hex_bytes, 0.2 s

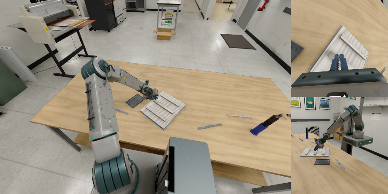R 88 715 662, 50 80 33, 86 -51 -7, 6. Base. Head -80 47. Camera 788, 0 73 68, 100 0 0

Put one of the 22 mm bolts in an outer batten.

7499A687575F99FAF4FFF800800800800800
